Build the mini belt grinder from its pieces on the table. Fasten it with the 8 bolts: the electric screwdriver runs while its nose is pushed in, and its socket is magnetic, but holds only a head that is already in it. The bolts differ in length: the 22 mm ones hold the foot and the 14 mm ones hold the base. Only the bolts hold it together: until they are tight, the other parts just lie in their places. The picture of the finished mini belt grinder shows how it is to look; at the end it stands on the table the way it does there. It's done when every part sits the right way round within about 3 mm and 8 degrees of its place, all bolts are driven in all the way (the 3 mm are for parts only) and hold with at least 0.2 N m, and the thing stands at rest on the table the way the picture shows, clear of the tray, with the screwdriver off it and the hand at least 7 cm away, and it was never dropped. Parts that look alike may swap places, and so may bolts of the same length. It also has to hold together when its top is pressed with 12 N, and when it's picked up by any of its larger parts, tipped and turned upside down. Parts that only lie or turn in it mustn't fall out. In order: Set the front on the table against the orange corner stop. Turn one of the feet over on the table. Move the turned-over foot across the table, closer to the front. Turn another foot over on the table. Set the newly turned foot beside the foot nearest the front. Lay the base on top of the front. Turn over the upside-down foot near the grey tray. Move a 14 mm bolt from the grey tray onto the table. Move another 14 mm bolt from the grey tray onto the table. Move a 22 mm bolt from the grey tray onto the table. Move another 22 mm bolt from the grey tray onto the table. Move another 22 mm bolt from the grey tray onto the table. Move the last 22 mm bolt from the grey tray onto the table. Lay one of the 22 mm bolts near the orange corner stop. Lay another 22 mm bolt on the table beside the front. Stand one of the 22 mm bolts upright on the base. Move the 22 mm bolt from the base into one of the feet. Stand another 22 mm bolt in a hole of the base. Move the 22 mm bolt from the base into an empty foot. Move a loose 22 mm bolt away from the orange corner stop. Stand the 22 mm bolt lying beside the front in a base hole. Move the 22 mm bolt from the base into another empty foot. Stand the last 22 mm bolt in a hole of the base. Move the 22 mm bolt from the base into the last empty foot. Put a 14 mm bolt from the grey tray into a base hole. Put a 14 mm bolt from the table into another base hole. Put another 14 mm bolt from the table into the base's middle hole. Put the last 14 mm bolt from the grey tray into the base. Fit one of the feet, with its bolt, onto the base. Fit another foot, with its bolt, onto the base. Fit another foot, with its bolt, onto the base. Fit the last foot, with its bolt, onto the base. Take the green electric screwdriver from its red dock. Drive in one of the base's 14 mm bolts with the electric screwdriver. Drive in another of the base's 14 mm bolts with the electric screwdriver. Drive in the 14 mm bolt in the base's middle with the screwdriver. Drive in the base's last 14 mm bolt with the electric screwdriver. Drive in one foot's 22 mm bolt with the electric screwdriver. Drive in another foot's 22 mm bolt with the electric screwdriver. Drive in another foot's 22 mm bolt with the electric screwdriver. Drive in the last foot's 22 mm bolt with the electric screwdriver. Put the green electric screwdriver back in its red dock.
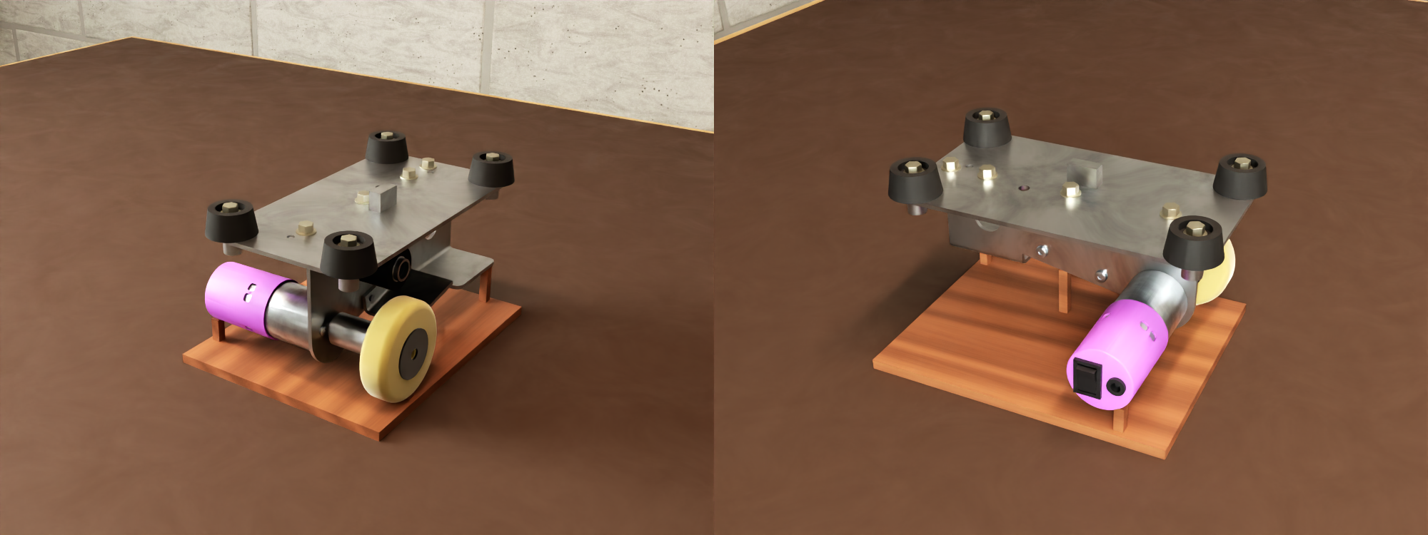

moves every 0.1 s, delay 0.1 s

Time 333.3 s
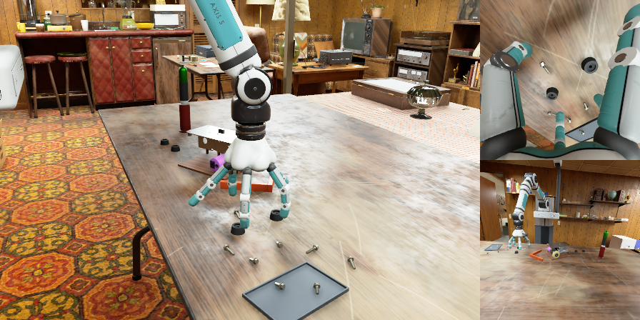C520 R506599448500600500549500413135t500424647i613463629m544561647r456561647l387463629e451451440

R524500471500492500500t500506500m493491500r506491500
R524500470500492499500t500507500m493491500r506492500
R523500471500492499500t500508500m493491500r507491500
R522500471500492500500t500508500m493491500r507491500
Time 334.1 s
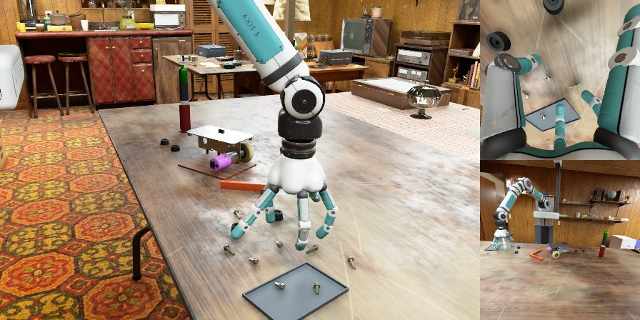C520 R527600424500600500569500428088t500442647i613463629m528539647r471540647l387463629e457462426

R523500474500492500500t500510499m494491488r507490489
R520501478500494500500t500510498m494492490r506491488
R515499484500495499500t500511494m494492494r506492492
R508499491t500511491m494492498r506492496
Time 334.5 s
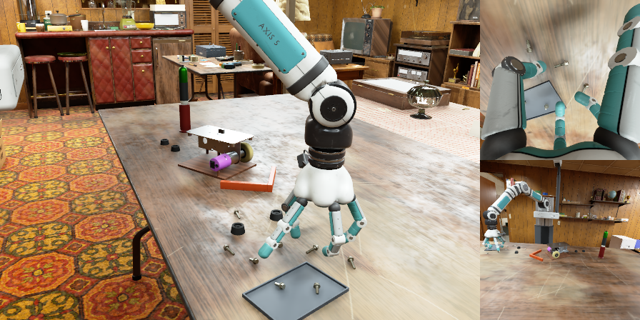C520 R537600413499600501577501436060t500453646i613463629m519527635r480528636l387463629e460471420

Rt500511488m494491499r506492499
Rt500510491m497496500r506491500
Rt500510495m497496500r503496500
Rt500508499m498497500r503496500
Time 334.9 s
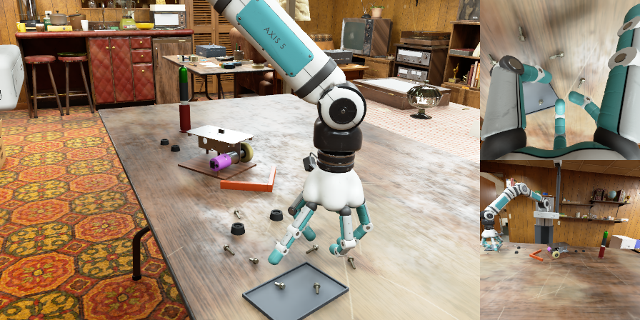C520 R539600411500600500578500438035t500468634i613463629m513518633r487518633l387463629e460473419

Rt500507500m498497500
Rt500505500
Rt500506500
Rt500501499r500499499
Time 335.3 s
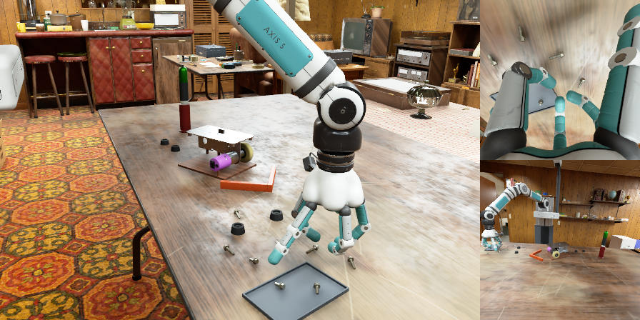C520 R539600411500600500578500438025t500476633i613463629m511515633r489515633l387463629e460473419

Rt500502498i498501502m498498498r501498498l502501502
Ri496502504m498498499l504501504
Rt500502499i494502505m499498499l505502505
Rt500501500i495502505l505502504
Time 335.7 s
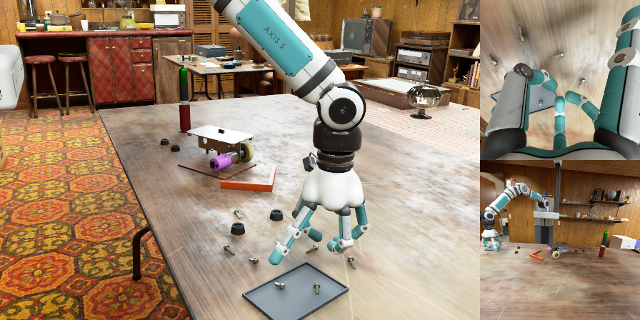C520 R539600411500600500578500438019t500480631i611464631m509513632r490513631l389464631e460473419

Ri496501503l504501503
Ri495501504
Ri497501502m500501500
Rt500499501i502499498m501502501r499502501l497499498
Rt500497501i507498494m503504501r497504501l494498495
Rt500497501i508497493m503505501r497505501l494498494
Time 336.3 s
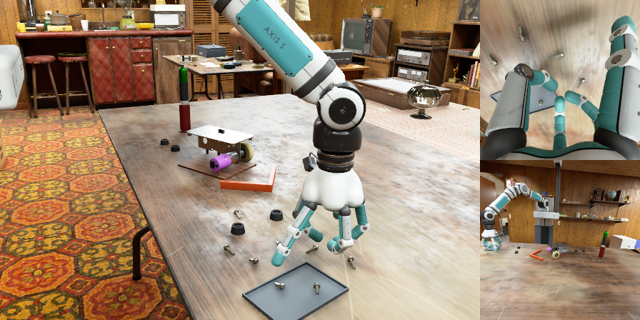C520 R539600411500600500578500438019t500481631i604466636m510513632r490513631l393465635e460473419

Ri506498495
Rl497499497
Rl498499498
hold
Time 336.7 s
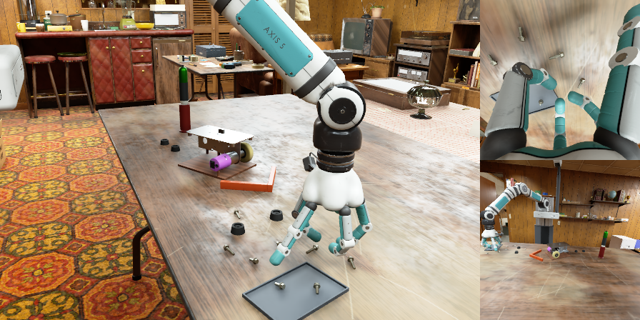C520 R539600411500600500578500438028t500478632i613463629m512518633r487518632l390464632e460473419

Rl497499497
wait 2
Rt500501500m500499500r500499500l498500498
Rt500504500m498496500r502497500
Rt500502499i499500501m499498499r501499499
Rt500502499i497501503m499498499r501498499l501500500
Rt500502499i495502504m499498499r501498499l502500501
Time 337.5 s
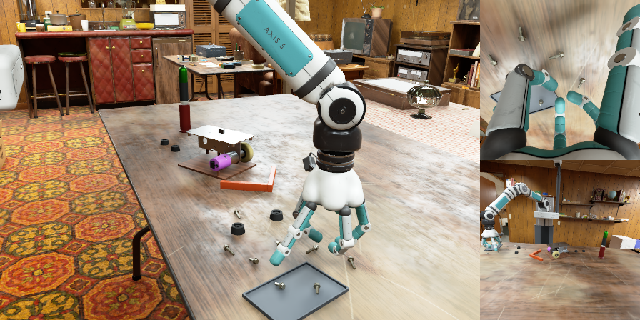C520 R539600411500600500578500438023t500481632i612463629m511516632r488516632l391465632e460473419

Ri495502505l502501502
Rr501499500
Ri494502504l499500499
Ri496501503m499499500r501499500
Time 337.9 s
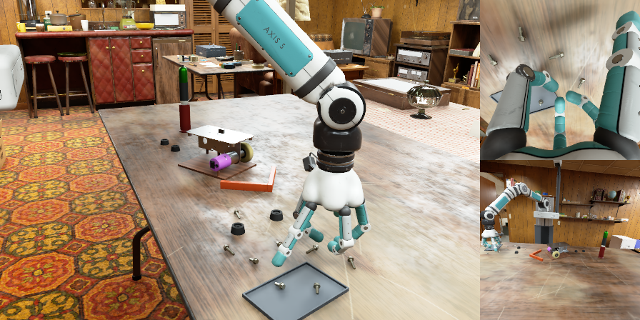C520 R539600411500600500578500438020t500482631i607465634m511514632r489515631l394466636e460473419

Rt500501500i497501502
Ri496501503l502501502
Rt500499501i507498494m501501501r500501501l494498495
Ri510497492m501501501l493497493
Rt500499501l495498495
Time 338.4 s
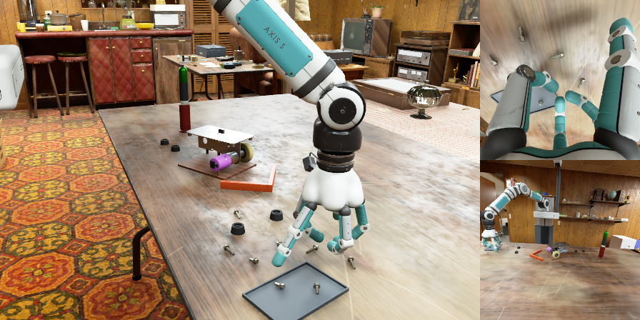C520 R539600411500600500578500438018t500483631i603466637m510513632r490514631l394466635e460473419

Rl496499496
Rl498499498
Rl498499498
Rl498499498
Rl496499496
Rl496499496
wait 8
R499499502
R499501506
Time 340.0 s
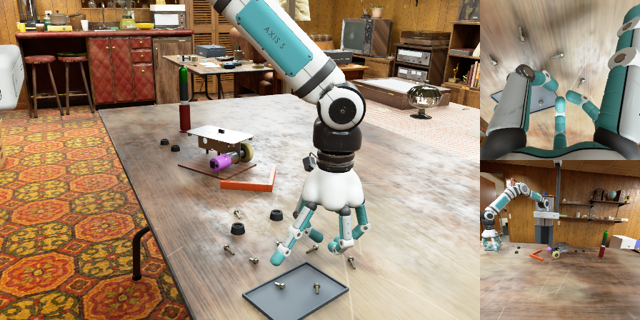C520 R539600411500600500578500438020t500482632i613463629m511514632r490515632l392465633e460473419

R499504512
R498507518
R497509522
R496510522500501500500
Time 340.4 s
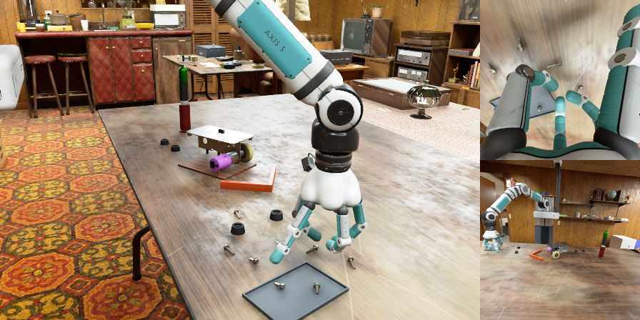C520 R539602416500600500578500438020t500482632i613463629m511514632r490515632l392465633e461474422

R496511518
R497511511
R499511505500500500500
R500508501
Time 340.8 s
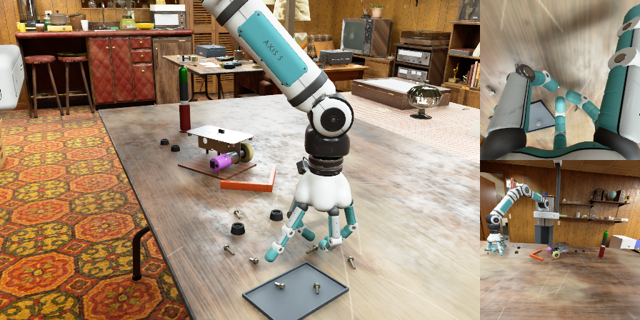C520 R538607423500600500578500437020t500482632i613463629m511514632r490515632l392465633e461476426

R500504500
R499501499
hold
hold
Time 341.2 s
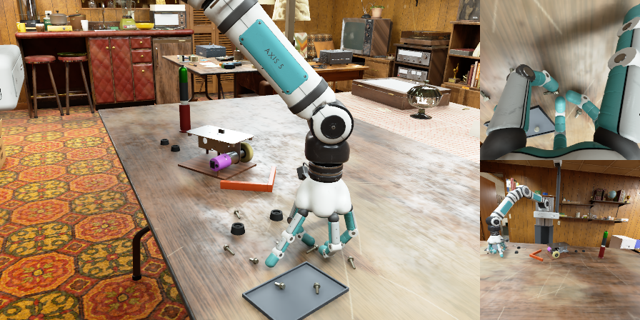C520 R538610424500600500578500437020t500482632i613463629m511514632r490515632l392465633e462479426

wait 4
R499500500
hold
Rt500503500m498497500r502497500
Rt500505500m497496500r502496500
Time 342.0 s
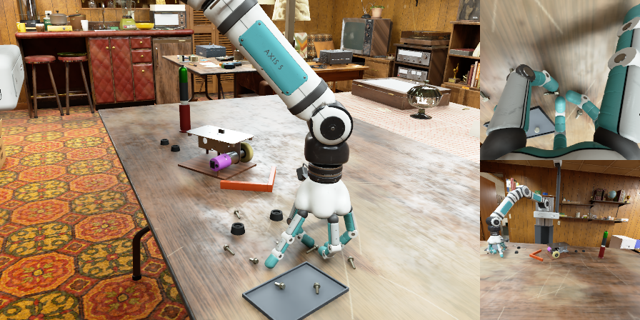C520 R538610423500600500578500437020t500482632i613463629m511514632r490515632l392465633e462479426

Rr502496500
Rt500505500m497496500r503496500
Rt500505500m497496500r503496500
Rt500505500m497496500r503496500
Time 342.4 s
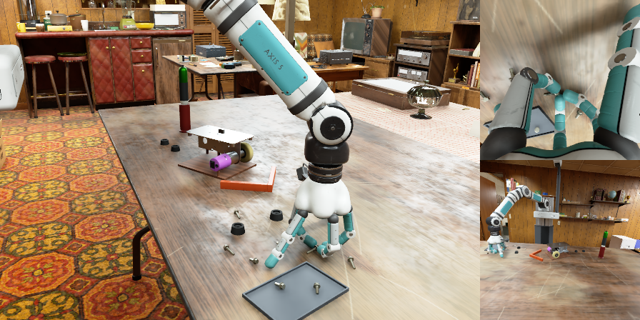C520 R538610423500600500578500437009t500488632i613463629m508510633r492510633l392465633e462479426

R499500500t500499500m496496500r500501500
Rm496495501
Rt500502499m499499499r501498499
Rt500505498i498501502m499499497r503496497l498499498
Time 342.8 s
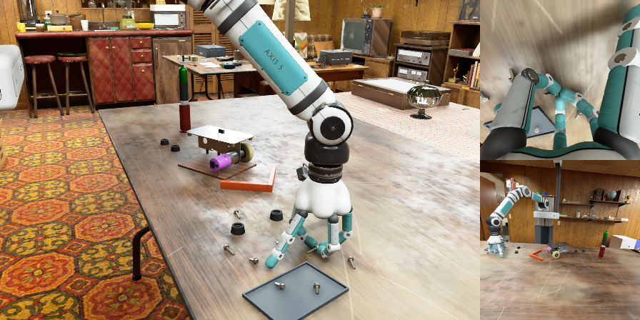C520 R538610424500600500578500437006t500488633i613463629m505505634r492511633l392465633e462479426

Ri496501504l499500500
Ri495502505r503496497l501500501
Ri495501504l502501501
Rt500501499i496501503l502501502
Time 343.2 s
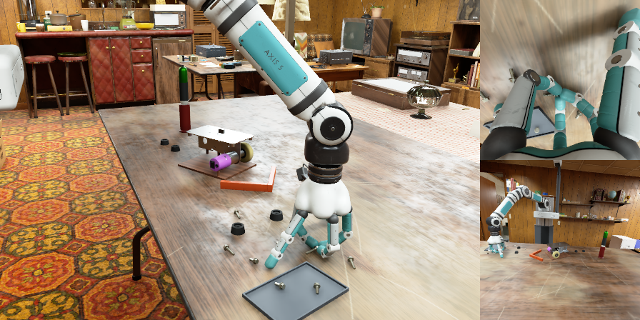C520 R538610423500600500578500437003t500491632i609465633m505505632r493510633l392465634e462479426

Rl503501502
Ri496501503r503496497l504501503
R499496500t500502499i494502504m498500499
R499494500i494502505l505502504
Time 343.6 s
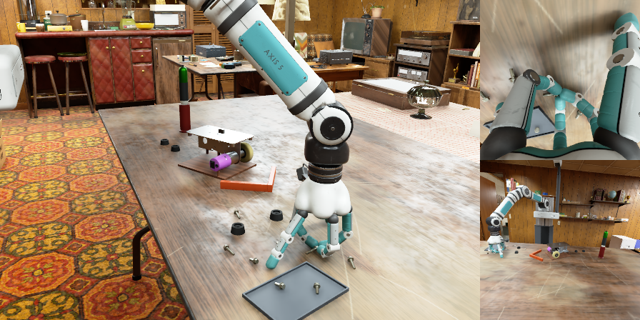C520 R538610423500600500578500437003t500490632i606466635m505505632r493510633l395466636e462479426

Ri494502504r503496497l505502504
R499498500
Ri499500500
Ri498501501l500500499
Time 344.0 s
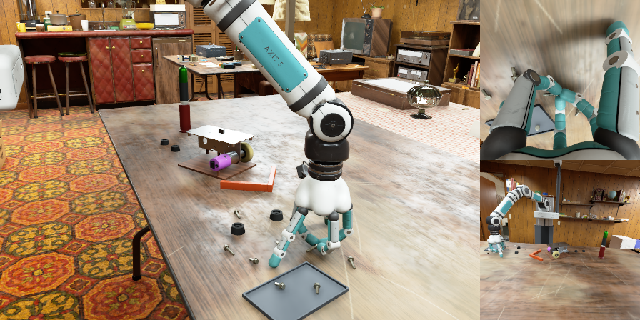C520 R538609423500600500578500437003t500491632i599468640m505505632r493510633l400468640e462478426

Ri497501502l499500499
Ri496501502r503495497l501500500
Rl504501502
hold
R499501499i499501501
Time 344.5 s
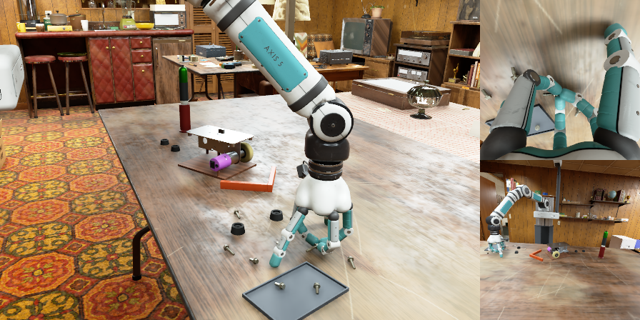C520 R538609424500600500578500437003t500491632i597468641m505505632r493510633l401468640e462478426

R499503499t500502499l501500501
R499503500i501500500
Rt500501499r502497497l500501500
Rt500501500m499500500r501499499l501500500
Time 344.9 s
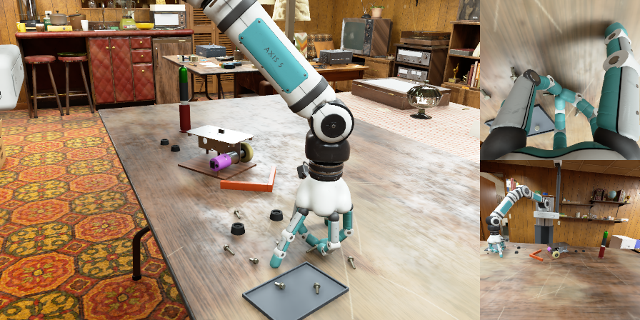C520 R538609423500600500578500437003t500490633i598468641m505505631r493509633l402468641e462479426

Rt500500499m500501500r500501500l500500499
Rt500499500m501501500l501500500
Rr500501500
Rt500498500m501501500r499501500l501501501
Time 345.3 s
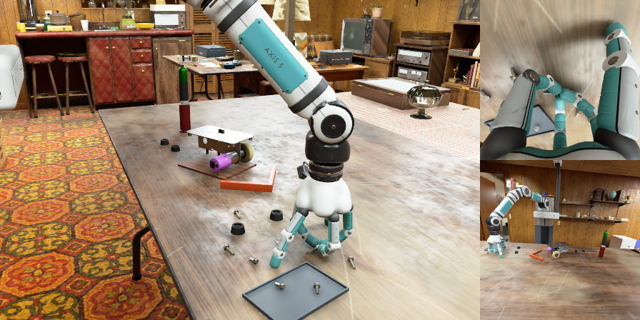C520 R538609423500600501578501437005t500490633i598468641m506505632r492511634l402468640e462479425

Rt500497500m502503500r498502500
Rt500494499i503499498m504507500r497504499l499500500
Rt500494500i506499496m504508501l491497494
Ri513496490l491498494
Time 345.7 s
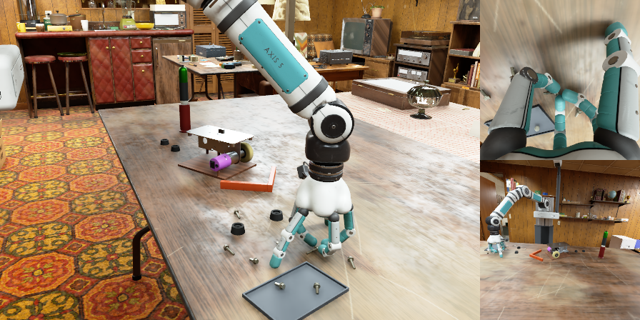C520 R538609423500600501577501437013t500485632i599467640m509509631r490513633l401467640e462479425

Ri513496489r499501500l491498494
Ri514496488l491498493
Ri506498495l494498495
Ri501500499
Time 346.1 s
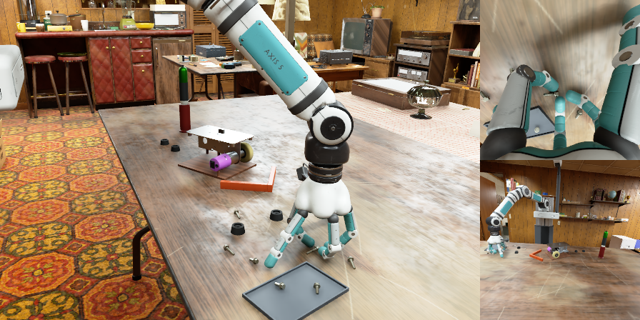C520 R538610423500600500578500437020t500482633i614463628m511514633r489515633l389464631e462479426

hold
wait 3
R499497499
R499492499
R499487497
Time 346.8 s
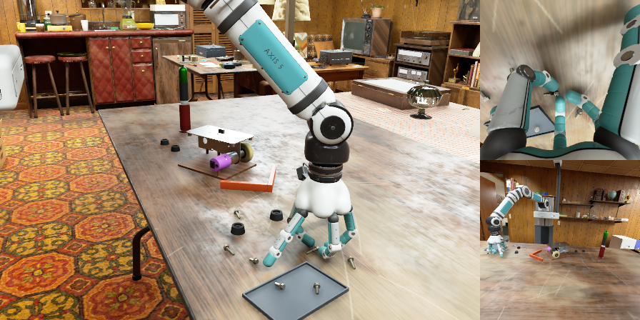C520 R538610423500600500578500437020t500482633i613464629m511514633r489515633l387464629e462479426

R499484491
R500483484
R501485480
R502487480
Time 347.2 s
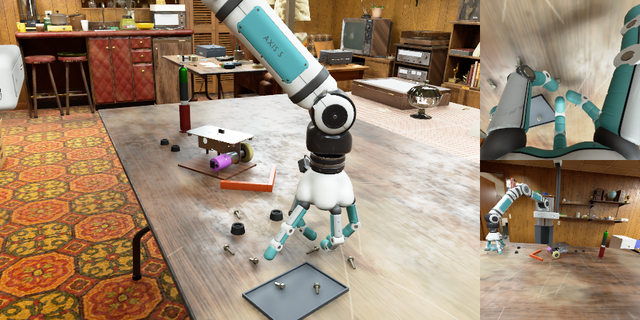C520 R538604420500600500577500437020t500482633i613464629m511514633r489515633l387464629e461474424

R502489482
R500492487
R499496494
hold
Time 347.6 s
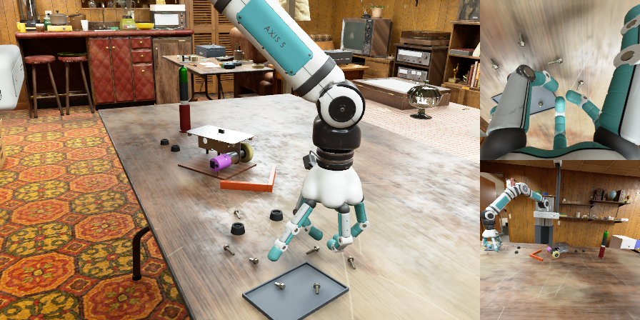C520 R539600412500600500578500437020t500482633i613464629m511514633r489515633l387464629e460472420

R499499500
hold
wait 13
R499500504
R498502508
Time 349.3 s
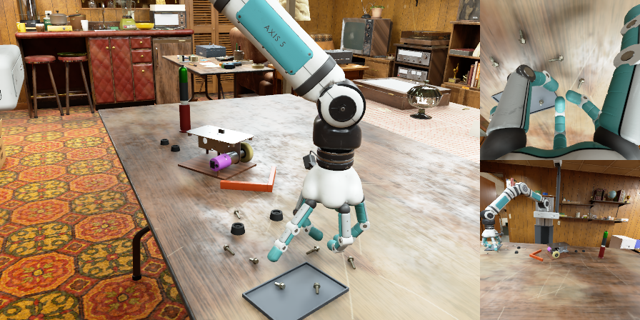C520 R539599412500600500578500437020t500482633i613464629m511514633r489515633l387464629e460472420

R497506514
R496509519
R496512521500499500500
R497514520
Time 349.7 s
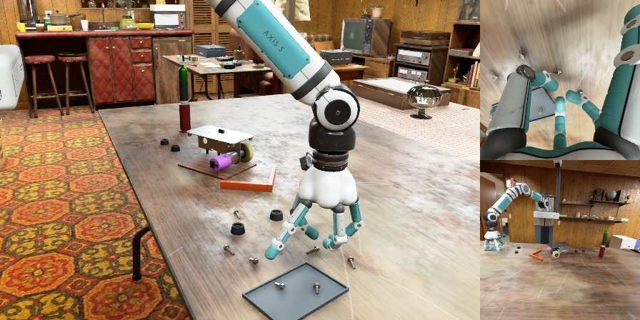C520 R538602417500600500578500437020t500482633i613464629m511514633r489515633l387464629e461473423

R497514514
R497513507
R498510501
R500506499
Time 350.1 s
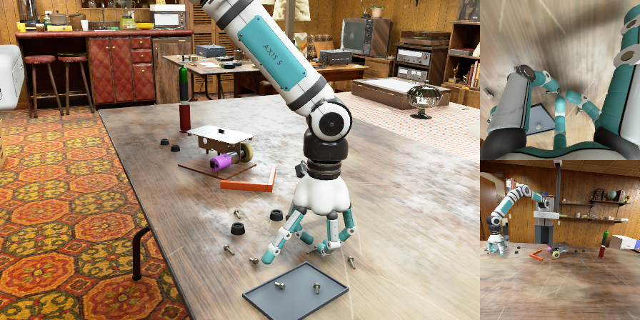C520 R537609423500600500578500437020t500482633i613464629m511514633r489515633l387464629e462477426

hold
hold
R499499500
hold
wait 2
